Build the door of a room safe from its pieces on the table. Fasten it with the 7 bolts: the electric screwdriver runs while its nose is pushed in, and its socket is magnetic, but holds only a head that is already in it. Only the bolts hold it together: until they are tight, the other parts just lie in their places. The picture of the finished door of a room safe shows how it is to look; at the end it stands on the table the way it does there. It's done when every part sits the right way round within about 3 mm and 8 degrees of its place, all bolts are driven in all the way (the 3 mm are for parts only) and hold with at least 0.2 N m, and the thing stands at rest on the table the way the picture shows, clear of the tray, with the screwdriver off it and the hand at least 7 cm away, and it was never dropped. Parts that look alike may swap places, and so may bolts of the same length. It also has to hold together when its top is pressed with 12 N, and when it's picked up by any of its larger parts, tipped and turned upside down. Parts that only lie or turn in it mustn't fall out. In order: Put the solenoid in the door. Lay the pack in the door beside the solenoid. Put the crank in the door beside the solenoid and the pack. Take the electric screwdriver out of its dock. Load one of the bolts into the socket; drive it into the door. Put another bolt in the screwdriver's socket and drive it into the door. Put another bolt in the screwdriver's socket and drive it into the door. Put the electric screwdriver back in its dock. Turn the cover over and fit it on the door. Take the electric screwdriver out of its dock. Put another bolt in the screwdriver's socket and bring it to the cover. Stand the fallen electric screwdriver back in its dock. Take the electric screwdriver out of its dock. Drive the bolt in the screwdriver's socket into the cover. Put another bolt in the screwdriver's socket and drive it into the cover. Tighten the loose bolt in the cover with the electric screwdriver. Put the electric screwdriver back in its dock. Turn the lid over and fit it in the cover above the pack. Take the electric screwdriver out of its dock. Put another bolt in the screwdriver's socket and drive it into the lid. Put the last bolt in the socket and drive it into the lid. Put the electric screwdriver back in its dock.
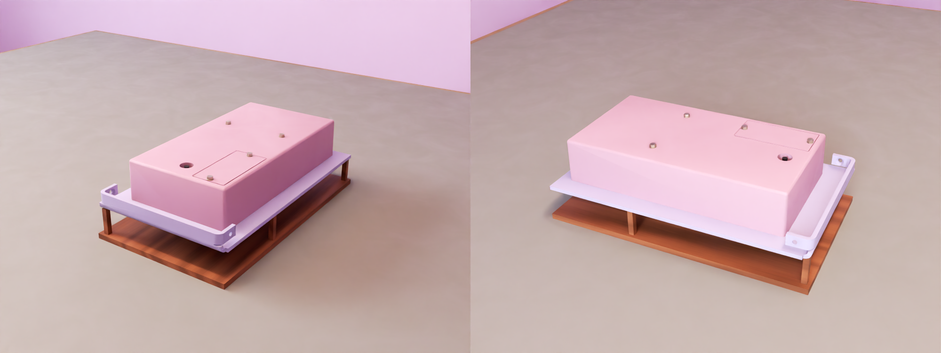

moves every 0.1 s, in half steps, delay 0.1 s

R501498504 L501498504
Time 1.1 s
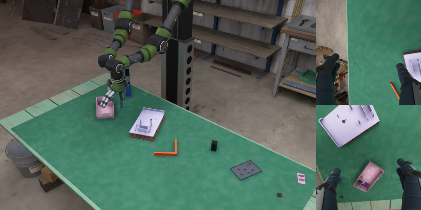C533 R436742666500600500431500427126t500425646i512574647m488574647e445663735 L433737613467588466561547564126t500575645i512426647m488426647e500674684

hold
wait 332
B500501500
B497507500
B492519500
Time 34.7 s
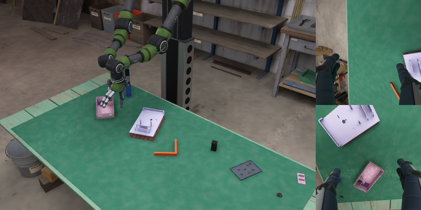C533 R436742666500600500431500427126t500425646i512574647m488574647e446663734 L433737613467588466561547564126t500575645i512426647m488426647e501674684

B486533500
B482544499
B479552499
B477555500
L502498500 B477554500
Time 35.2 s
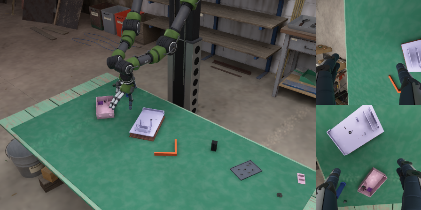C533 R457742659500600500431500428126t500425646i512574647m488574647e469663726 L453737605467588466561548564126t500575645i512426647m488426647e524675675

B480548500
B485539499
B490526500
B495512500
hold
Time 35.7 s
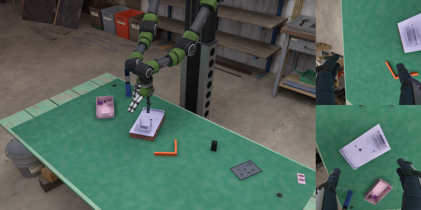C533 R477742650500600500431500428126t500425646i512574647m488574647e486663719 L474737597467588466561547564126t500575645i512426647m488426647e540674668

hold
hold
R506496503
hold
hold
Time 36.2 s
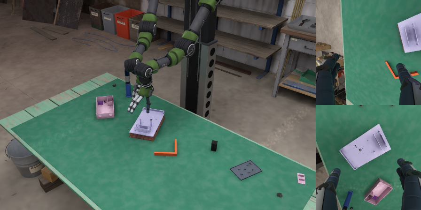C533 R476742651500600500431500428126t500425646i512574647m488574647e486663719 L472737598467588466561547564126t500575645i512426647m488426647e541674669

hold
hold
hold
hold
hold
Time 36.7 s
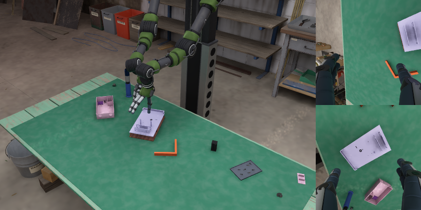C533 R476742651500600500431500428126t500425646i512574647m488574647e486663719 L473737597467588466561547564126t500575645i512426647m488426647e541674669

hold
hold
hold
hold
hold
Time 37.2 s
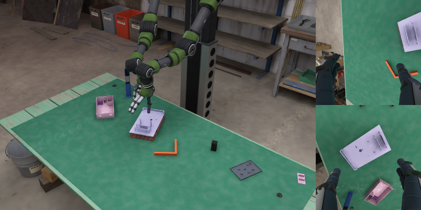C533 R477742651500600500431500428126t500425646i512574647m488574647e486663719 L473737597467588466561547564126t500575645i512426647m488426647e541674669

hold
hold
hold
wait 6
R492500509500504500500t500507500i500493500m500493500
R474506520500512500500t500512500i500488500m500488500
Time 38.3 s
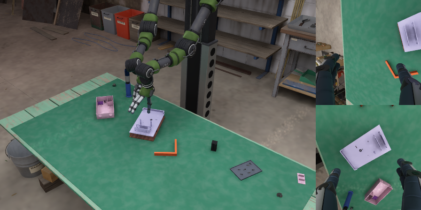C533 R476742651500600500431500428126t500427646i512572647m488572647e486663719 L473737597467588466561547564126t500575645i512426647m488426647e541674669

R447516535500522500500t500511500i500489500m500489500
R422524551500534500500t500510499i500490499m500490499
R402530562500542500500t500511500i500489500m500489500
R392532568500548500500t500511500i500489500m500489500
R388534571500550500500t500512500i500488500m500488500
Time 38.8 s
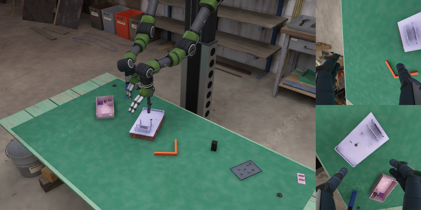C533 R462747659500600500417500444090t500446646i512553647m488553647e479669727 L473737597467588466561547564126t500575645i512426647m488426647e541674669

R387538577500550500500t500511500i500489500m500489500
R387538577500550502500t500511500i500489500m500489500
R390540580500550502500t500511500i500488500m500488500
R392538580500550502500t500512500i500488500m500488500
R397538587500552502500t500505499i500496499m500496499
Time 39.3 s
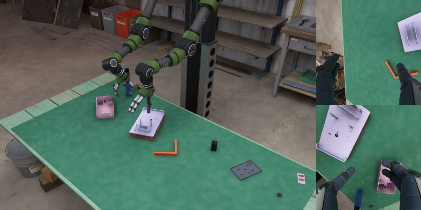C533 R440755673500600501403500475055t500463646i512535647m488535647e469674738 L473737597467588466561547564126t500575645i512426647m488426647e541674669

R402538594500552500500t500514497i500490498m500490498
R407538603500552500500t500521494i500484496m500484496
R412538606500550502500t500517496i500486498m500486498
R417538611500550502500t500492503i500505502m500505502
R423538614500550502500
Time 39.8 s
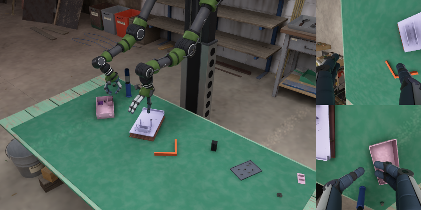C533 R421762692500600500401500510024t500481642i512522645m488522645e463679751 L473737598467588466561547564126t500575645i512426647m488426647e541674669

R430540622500552500500t500487503
R434538622500552500500
R437538625500552502500
R441536626500550502500
R445538626500550502500
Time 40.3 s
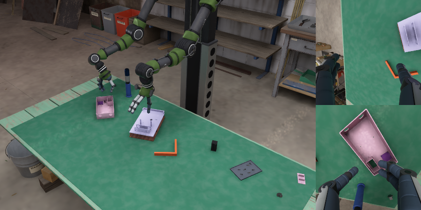C533 R407770716500600500410500544046t500468645i512531647m488531647e461684765 L473737598467588466561547564126t500575645i512426647m488426647e541674669

R451538629500550500500
R456534632502552500500
R466530634502552502500
R478528636502552502500
R489526640500550502500
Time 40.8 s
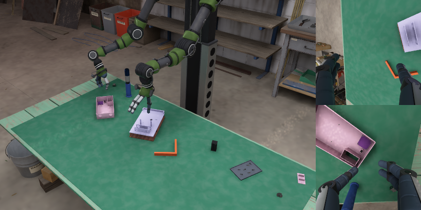C533 R398778744500600500433500574046t500468645i512531647m488531647e463688778 L473737598467588466561547564126t500575645i512426647m488426647e541674668

R501524642500550500500
R513522643500550500500
R526520639502552500500
R539520633502550502500
R550518629502550502500
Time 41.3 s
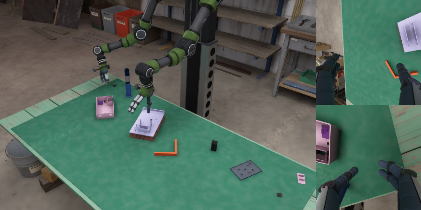C533 R400782769500600500459500591046t500468645i512531647m488531647e473694789 L473737598467588466561547564126t500575645i512426647m488426647e541674668

R554516617502546500500
R551512604502542500500
R540508584502534500500
R532504562502524500500
R521502540500516500500
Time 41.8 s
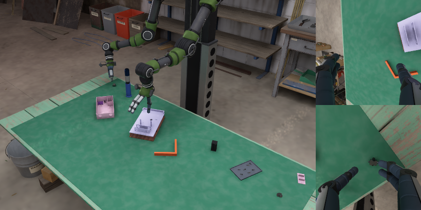C533 R409785789500600500485500599046t500468645i512531647m488531647e486697794 L473737598467588466561547564126t500575645i512426647m488426647e540674668

R512500522
hold
hold
hold
hold
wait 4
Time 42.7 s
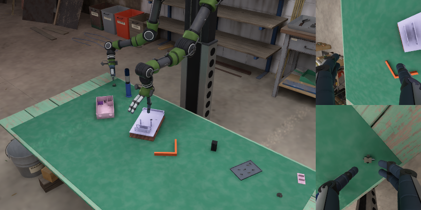C533 R410785791500600500488500599046t500468645i512531647m488531647e487697794 L473737598467588466561547564126t500575645i512426647m488426647e540674668

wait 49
R502504500500502500500
R504520499500508500500
R507542497500514500500
R509564495502520500500
R509574497502522500500
R509574497502520502500
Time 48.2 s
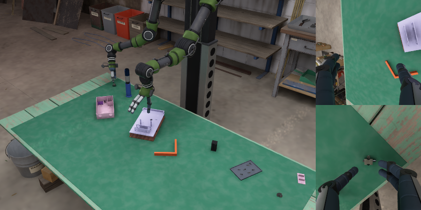C533 R411793791500600501497499600046t500468645i512531647m488531647e486697794 L473737598467588466561547564126t500575645i512426647m488426647e540674668

R506564499500516502500
R504548499
R504532501
R502516500
hold
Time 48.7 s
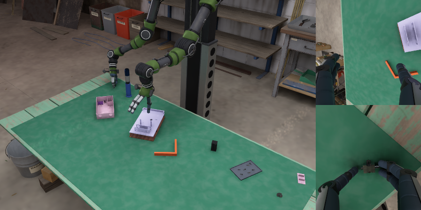C533 R411802791500600500504500600046t500468645i512531647m488531647e481696795 L473737598467588466561547564126t500575645i512426647m488426647e540674668

Rt500502500i500497500m500497500
Rt500505500i500495500m500495500
hold
Ri500495500m500495500
Rt500505500i500495500m500495500
